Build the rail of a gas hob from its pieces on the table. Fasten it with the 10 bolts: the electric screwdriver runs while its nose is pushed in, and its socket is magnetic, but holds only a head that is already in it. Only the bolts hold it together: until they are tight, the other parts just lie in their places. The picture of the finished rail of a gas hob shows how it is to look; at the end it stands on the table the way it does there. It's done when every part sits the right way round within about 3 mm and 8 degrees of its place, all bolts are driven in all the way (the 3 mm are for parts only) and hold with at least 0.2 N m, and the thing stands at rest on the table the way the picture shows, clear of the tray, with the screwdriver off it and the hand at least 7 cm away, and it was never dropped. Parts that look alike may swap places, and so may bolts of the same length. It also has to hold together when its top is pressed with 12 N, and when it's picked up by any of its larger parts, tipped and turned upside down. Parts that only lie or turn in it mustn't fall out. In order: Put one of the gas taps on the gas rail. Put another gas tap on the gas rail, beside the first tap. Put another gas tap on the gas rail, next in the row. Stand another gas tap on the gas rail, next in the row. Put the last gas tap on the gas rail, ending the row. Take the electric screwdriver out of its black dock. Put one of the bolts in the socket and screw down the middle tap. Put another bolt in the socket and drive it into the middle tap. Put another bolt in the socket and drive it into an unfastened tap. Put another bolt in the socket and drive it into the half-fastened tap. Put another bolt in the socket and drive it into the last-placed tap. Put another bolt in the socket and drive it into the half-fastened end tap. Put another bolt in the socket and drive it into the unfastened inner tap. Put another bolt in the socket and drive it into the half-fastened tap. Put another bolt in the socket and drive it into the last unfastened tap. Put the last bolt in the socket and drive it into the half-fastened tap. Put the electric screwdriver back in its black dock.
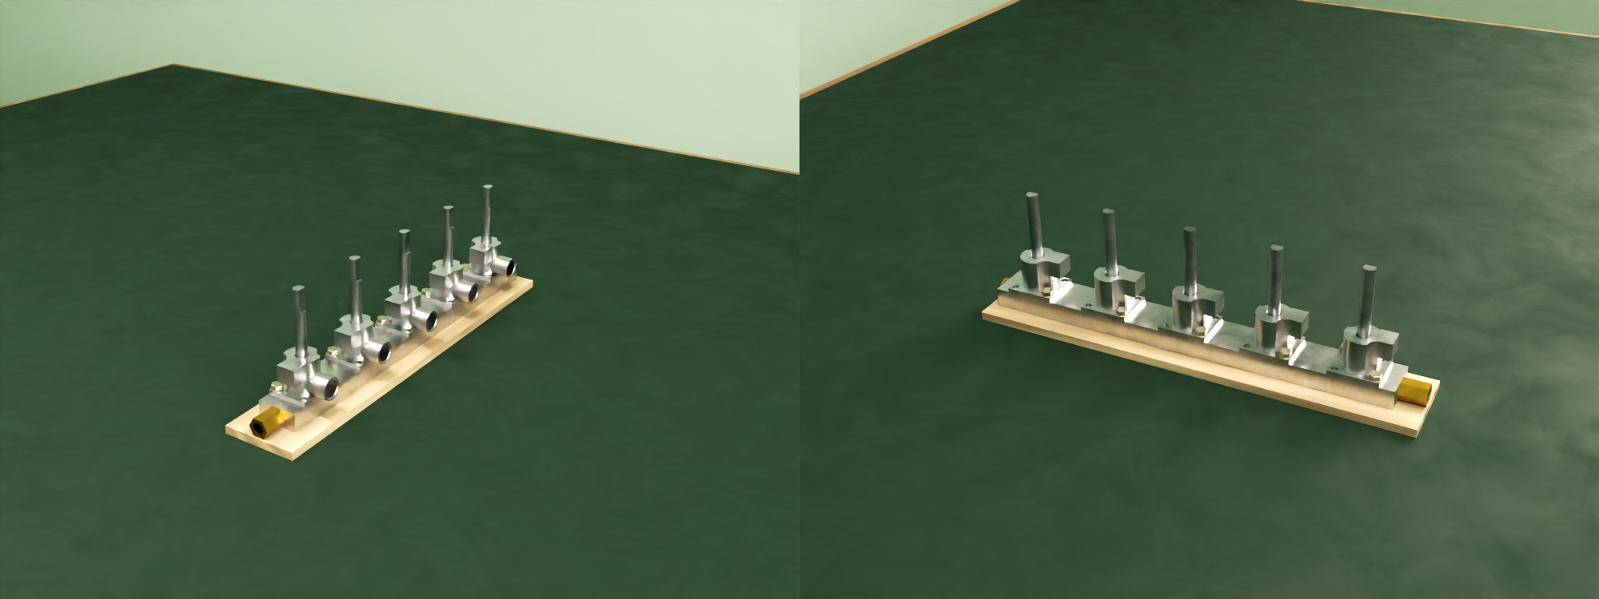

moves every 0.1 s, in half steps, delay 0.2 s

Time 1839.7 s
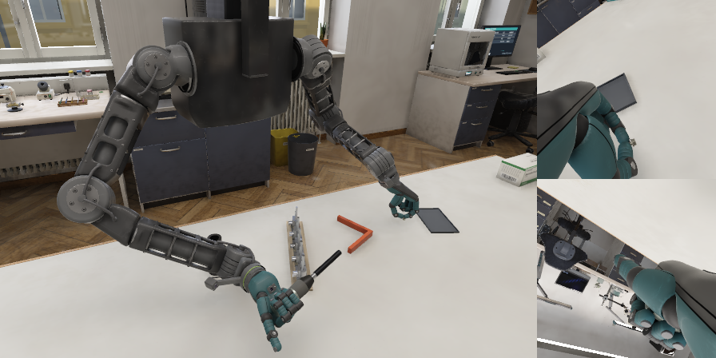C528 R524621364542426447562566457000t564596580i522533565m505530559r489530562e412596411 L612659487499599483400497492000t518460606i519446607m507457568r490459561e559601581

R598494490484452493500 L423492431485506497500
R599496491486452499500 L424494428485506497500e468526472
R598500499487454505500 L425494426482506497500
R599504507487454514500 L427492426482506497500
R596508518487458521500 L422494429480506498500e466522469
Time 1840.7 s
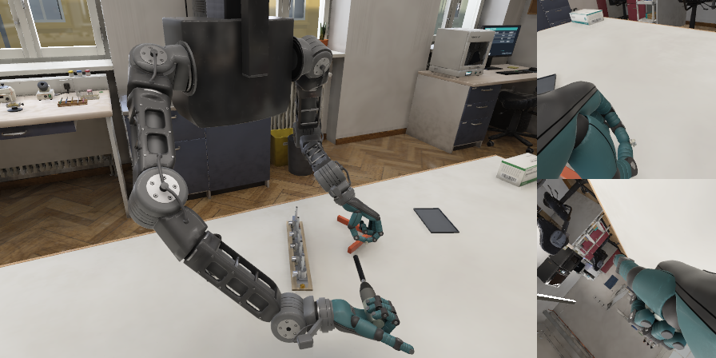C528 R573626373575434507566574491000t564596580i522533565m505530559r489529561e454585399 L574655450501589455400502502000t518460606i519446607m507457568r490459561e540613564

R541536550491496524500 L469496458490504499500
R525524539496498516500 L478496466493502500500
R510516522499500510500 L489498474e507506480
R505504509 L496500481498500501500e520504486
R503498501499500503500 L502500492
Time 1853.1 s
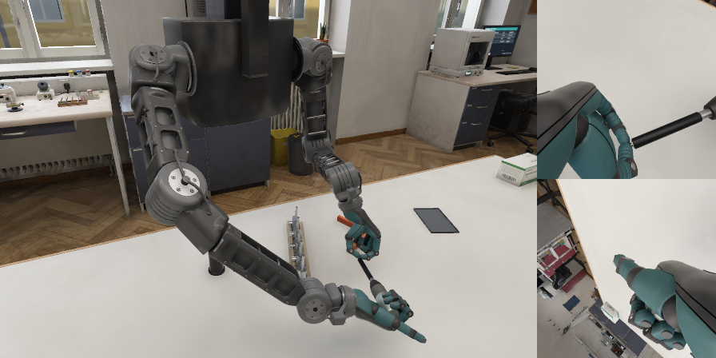C528 R584635384586451515551585487000t564596580i522533565m505530559r489529561e460584400 L566651432471583453406466498000t517461606i519447607m507455565r490457557e550618544

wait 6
Lt500498500i500503498
Li500502499m500500501r500501501
L501502502t500499500m500501502r500501502
L500502507i500501499m500501503
L499504514r500501502
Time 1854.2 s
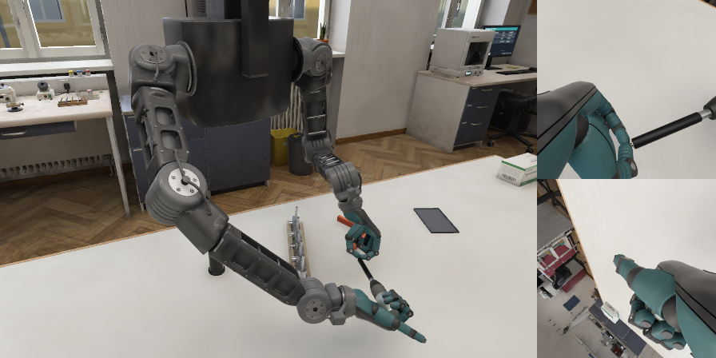C528 R584635384586451515551585487000t564596580i522533565m505530559r489529561e460584400 L566652432471583453406466498000t517461607i519447608m507456565r490458558e550618544

L497504523m500500502r500501502
L499502526m500500502r500501502
L500504523t500499499m500500502r500500502
L500502516
Lm500500502r500500501
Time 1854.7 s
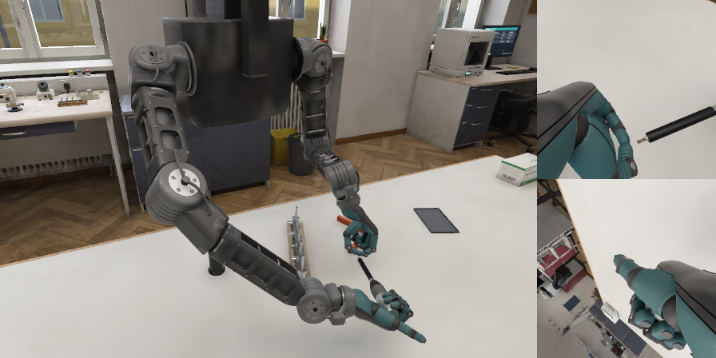C528 R584635384586451515551585487000t564596580i522533565m505530559r489529561e460584400 L565652437471583453406466498000t517460606i519448607m507457569r490459561e549617550

Lr500500501
hold
hold
hold
hold
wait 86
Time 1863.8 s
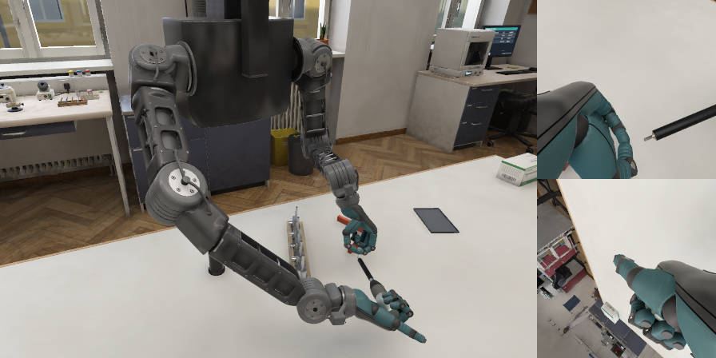C528 R584635384586451515551585487000t564596580i522533565m505530559r489529561e460584400 L565653438471583453406466498000t517460606i519448607m507457571r490459563e549617551

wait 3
R498492501500498500500 L498500501500502500500i500500501r500500501
R496480505496498500500 L494500501499510498500t500502500i500498500m499500502r500501502e515494510
R489460509491496501500 L487500505497520495500t500504500i499495500r500501503
R484436512484492500500 L482498508495532491500i499494500m500500502
R478420517477488500500 L474500511496544489500t500503501m500500502
R472414523471486498500 L472500512496550489500
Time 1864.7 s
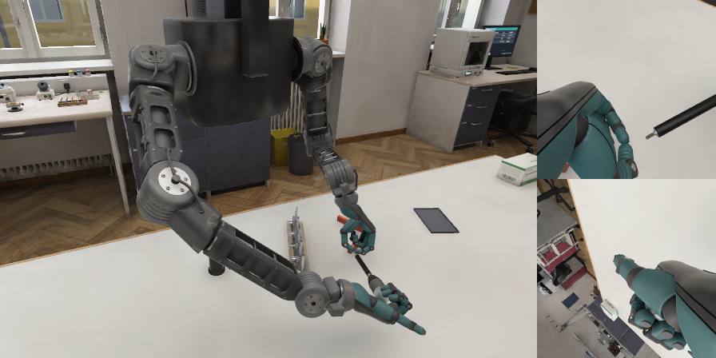C528 R581627386585452521552584483000t564596580i522533565m505530559r489529561e454581396 L563652439467584456406469512000t517463606i519443607m506457573r490460565e553615555

R463416533467484496500 L470500513493550488500t500501500
R455422542464482493500 L469498511493550488500e557472527
R449428548463480491500 L467498510495552487500
R448432551463480491500 L468496509495552487500
R446438554462480490500 L468496509494552490500
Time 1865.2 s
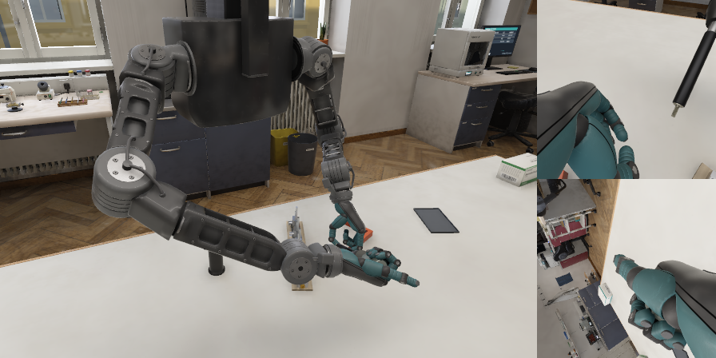C528 R571606397578459547559573466000t564596580i522533565m505530559r489529561e437570388 L554652443460586470419482556001t517465606i518441608m506457574r490460566e567608562

R443444554461480488500 L467498510494552490500
R440452553460482486500 L466498513493552488500
R437460555460482484500e450468497 L466496513493552488500
R433470560462482483500 L466496513495550487500
R434472561462482483500e453468502 L467498510496548489500
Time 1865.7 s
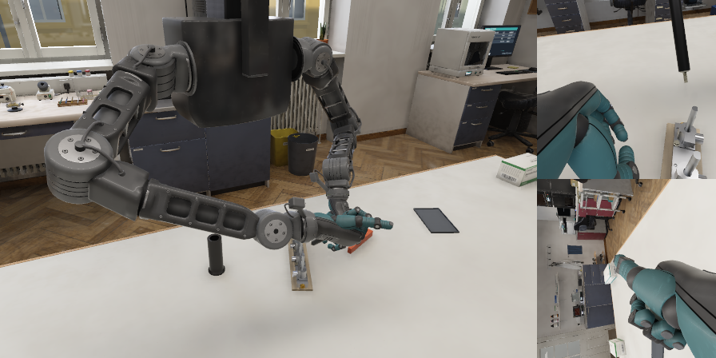C528 R554592412564473572573550453000t564596580i522533565m505530559r489529561e422562386 L545652447459590485453494588001t517465606i518441608m506457574r490460566e581601563

R431480565461484481500 L470498508495540491500
R433486569462484478500t498501500e455486510 L481500507497528495500
R435500572464484477500t496502499e462492510 L489500504498516497500
R439510566465486476500 L497500502
R447526556469490479500t496502499e478506510 L500500500500502500500
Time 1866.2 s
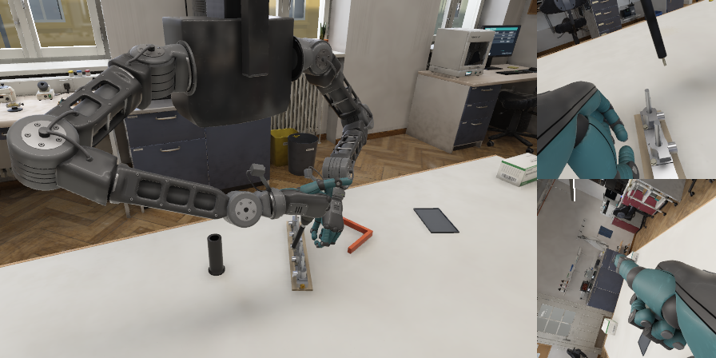C528 R536589431550491586586518452000t563597579i522533565m505530559r489529561e409558389 L538652449463593494483500599001t517465606i518441608m506457574r490460566e588596560

R465540543476492482500t496501499
R485544530483494487500t496502499
R500546516t496501499
R504540507495498499500
R501528502
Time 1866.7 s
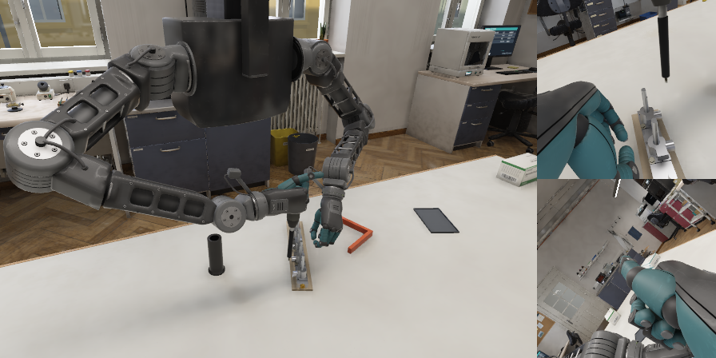C528 R528600442544501590590497456000t556599578i522533564m505530559r489529561e407563391 L538652449463593494484500599001t517465606i518441608m506457574r490460566e588596560

R499514498
R499506498t499500500
hold
hold
hold
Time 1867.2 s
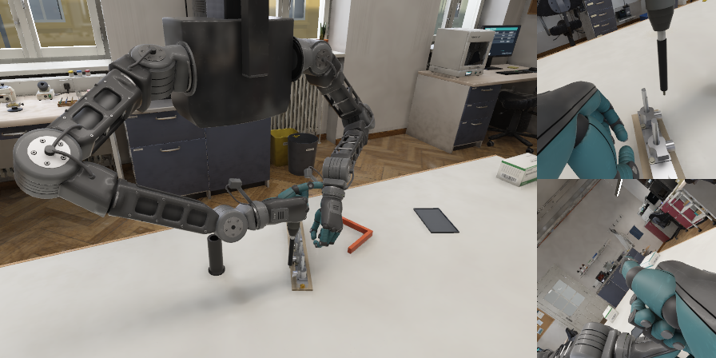C528 R528603442543502590590496457000t554600577i522533564m505530559r489529561e408565391 L538652449463593494484500599001t517465606i518441608m506457574r490460566e588596560

hold
hold
hold
hold
hold
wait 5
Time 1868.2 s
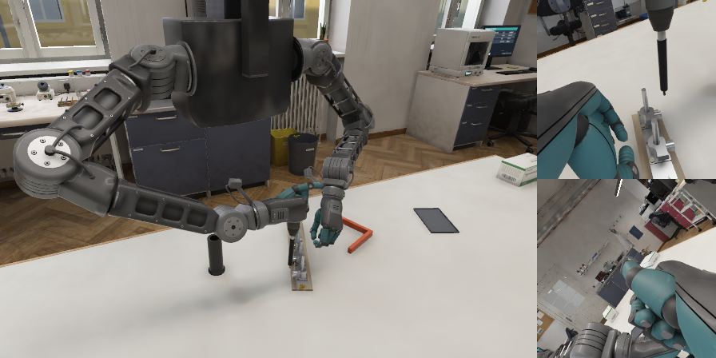C528 R528603442543502590590496457000t554600577i522533564m505530559r489529561e408565391 L538652449463593494484500599001t517465606i518441608m506457574r490460566e588596560

hold
hold
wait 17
L501500497500502500500
L501498490502510499500
L505498481503520498500
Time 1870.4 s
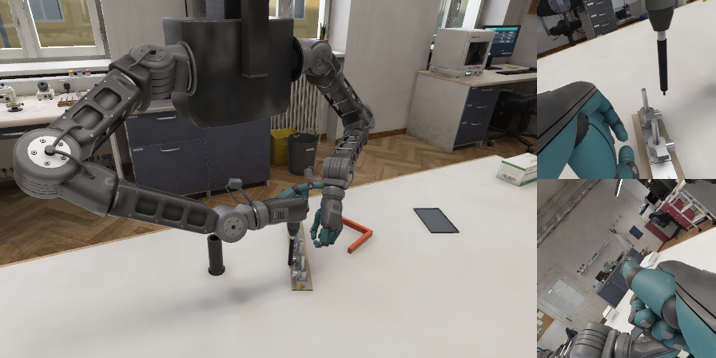C528 R528603442543502590590496457000t554600577i522533564m505530559r489529561e408565391 L538652449463593494484500599001t517465606i518441608m506457574r490460566e589596559

L512496468507534496500
L515494459510546497500
L514492453510552497500
L514492453509554495500
L512492454510556494500
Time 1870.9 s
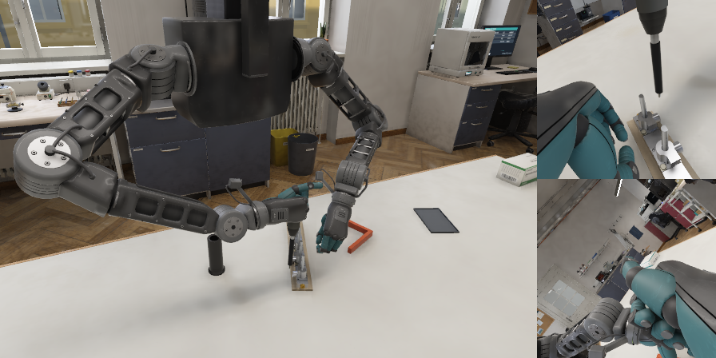C528 R528603442543502590590496457000t554600577i522533564m505530559r489529561e408565391 L541651441467594512517493598001t517465606i518441608m506457574r490460566e597594542

L512492454511556496500
L511492452511556496500
L511494455509556495500
L509492456509556495500
L509494456510556494500
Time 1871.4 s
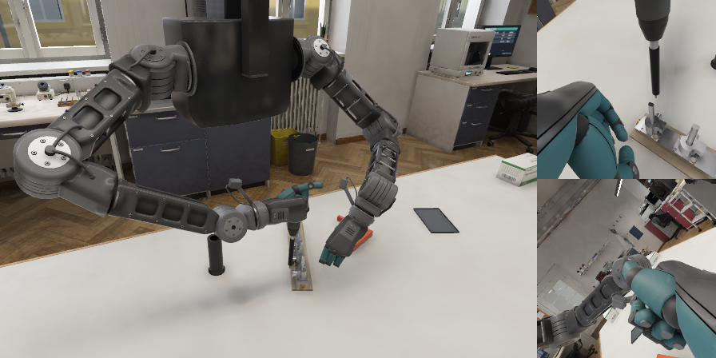C528 R528603442543502590590496457000t554600577i522533564m505530559r489529561e408565391 L546649429486592536567482572001t517465606i518441608m506457574r490460566e597592515

L512494456510552494500
L510494462509546495500
L508496474505534497500
L504498484502522496500
L501500495501510497500
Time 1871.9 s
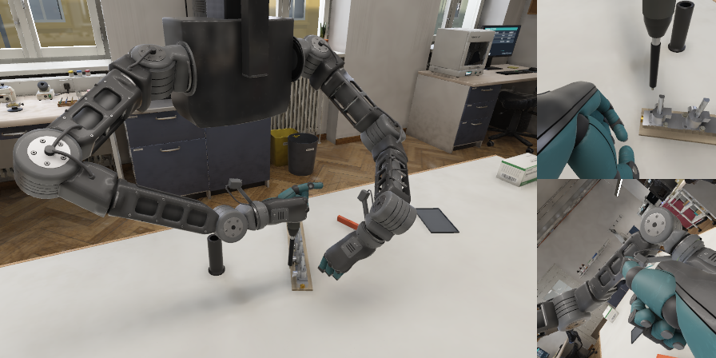C528 R528603442543502590590496457000t554600577i522533564m505530559r489529561e408565391 L549647420505589544588475540001t517465606i518441608m506457574r490460566e589587491

hold
L500500500500500500500
hold
hold
hold
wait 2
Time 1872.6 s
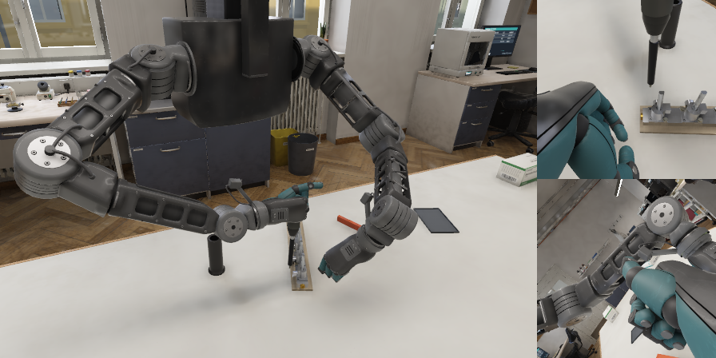C528 R528603442543502590590496457000t554600577i522533564m505530559r489529561e408565391 L549647419508589545590474536001t517465606i518441608m506457574r490460566e587586489

hold
hold
hold
hold
hold
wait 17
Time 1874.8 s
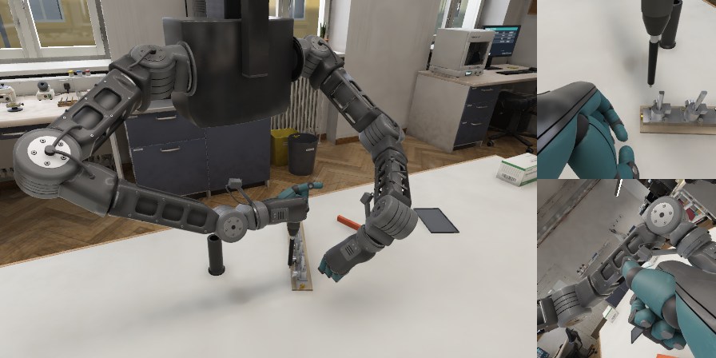C528 R528603442543502590590496457000t554600577i522533564m505530559r489529561e408565391 L549647419508589545590474536001t517465606i518441608m506457574r490460566e587586489

hold
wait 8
R504500500
R509502499497500499500
R515506498
R519510496498500497500
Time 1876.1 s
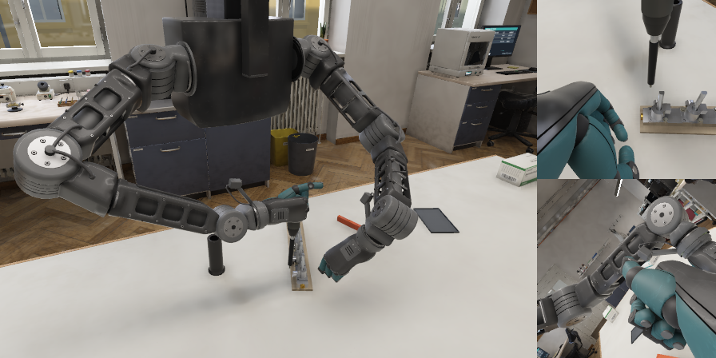C528 R528604442543502590590496457000t554600577i522533564m505530559r489529561e409565391 L549647419508589545590474536001t517465606i518441608m506457574r490460566e587586489

R515512498
R511514503497500499500
R506510503497500502500
R504508502
R502510503497500502500
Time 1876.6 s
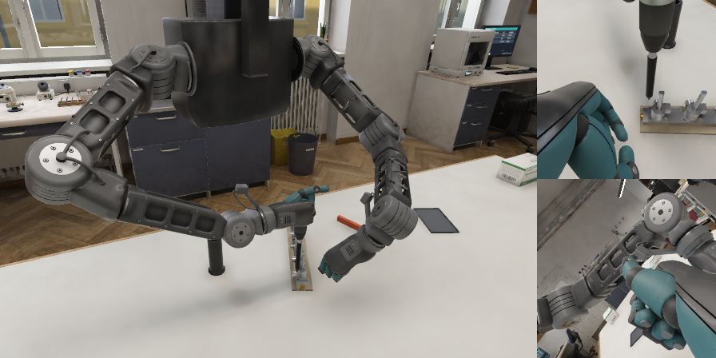C528 R532607442543502590590494457000t554600577i522533564m505530559r489529561e413568391 L549647419508589545590474536001t517465606i518441608m506457574r490460566e587586489

R502512503
R502512503497500502500
R503510501
R502510499
R500510500
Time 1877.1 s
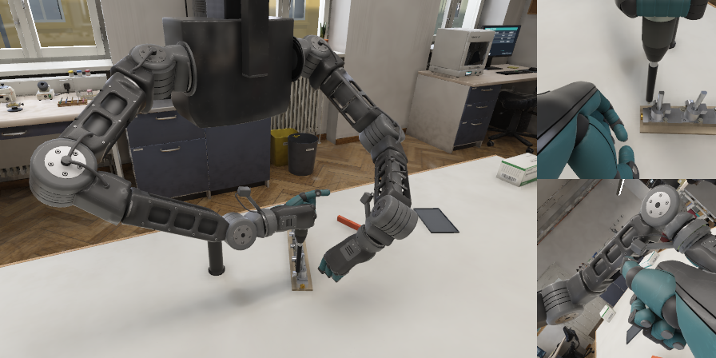C528 R533610443543505590590494457000t554600577i522533564m505530559r489529561e414569391 L549647419508589545590474536001t517465606i518441608m506457574r490460566e587586489

R501508502
R503506505
R505504504
R504504502
R501506502
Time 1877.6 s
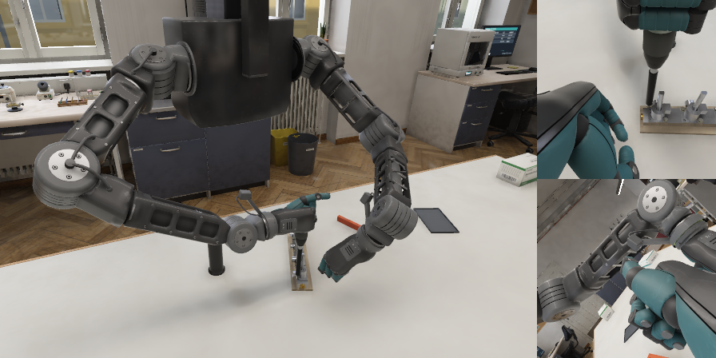C528 R533612443543505590590494457000t554600577i522533564m505530559r489529561e415571391 L549647419508589545590474536001t517465606i518441608m506457574r490460566e587586489

R499506503
R500504500e505496497
R500502500
hold
hold
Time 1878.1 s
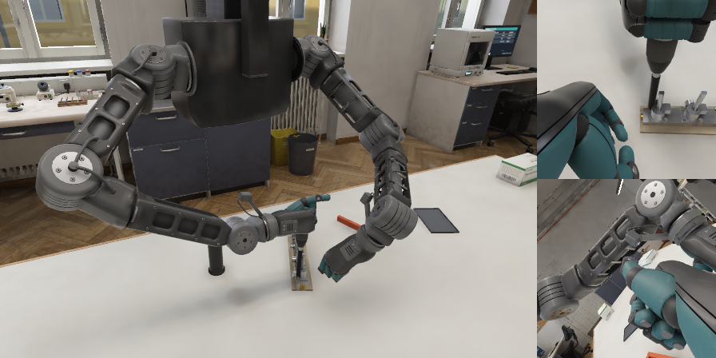C528 R533614444543505590590494457000t554600577i522533564m505530559r489529561e416571391 L549647419508589545590474536001t517465606i518441608m506457574r490460566e587586489

hold
hold
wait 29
R498500497500500500500
R496502493502500499500
R492502491503500498500
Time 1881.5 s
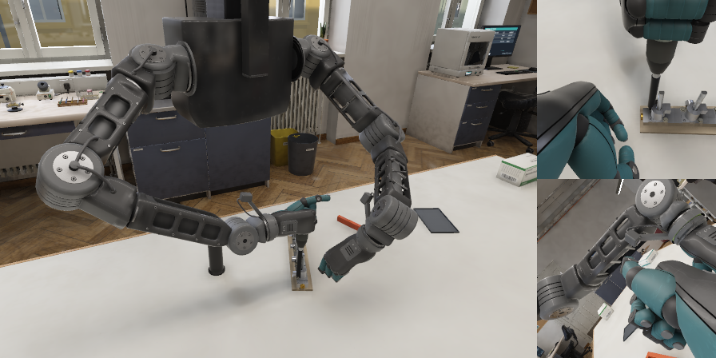C528 R533614443543504590590494457000t554600577i522533564m505530559r489529561e416571391 L549647419508589545590474536001t517465606i518441608m506457574r490460566e587586489

R493502492503500498500
R497504495
R499508498500500500500
R500508500
R500510500
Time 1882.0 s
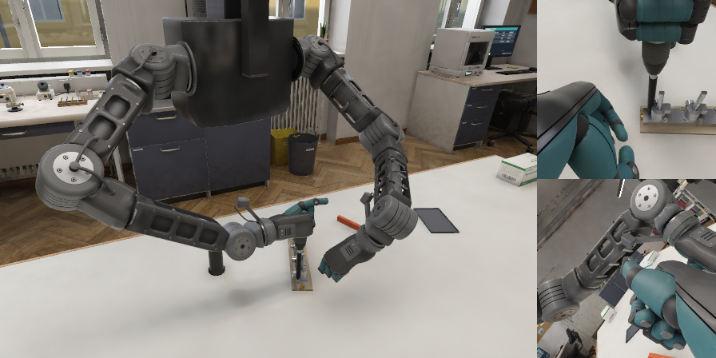C528 R532615442543501590590493457000t554600577i522533564m505530559r489529561e416572391 L549647419508589545590474536001t517465606i518441608m506457574r490460566e587586489

hold
R499508498
R499508498
hold
hold
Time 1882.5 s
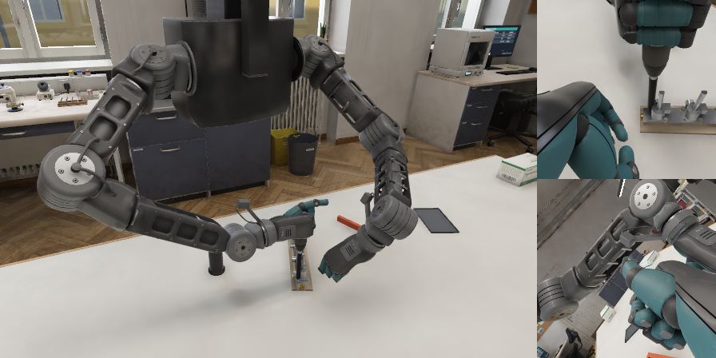C528 R532615442543502590590493457000t554600577i522533564m505530559r489529561e416572391 L549647419508589545590474536001t517465606i518441608m506457574r490460566e587586489

hold
hold
R499506498
hold
R497508499
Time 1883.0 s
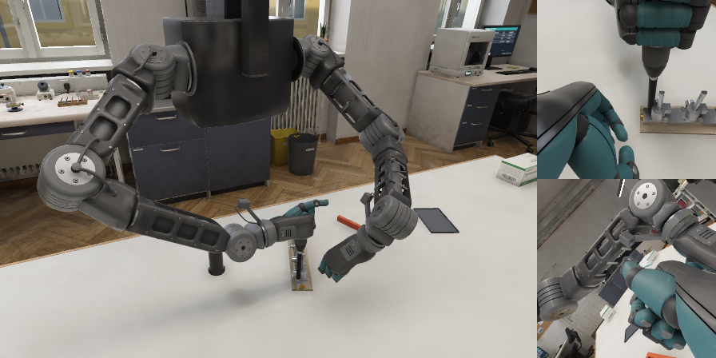C528 R532616442543502590590493457000t554600577i522533564m505530559r489529561e416572391 L549647419508589545590474536001t517465606i518441608m506457574r490460566e587586489

hold
hold
hold
hold
hold
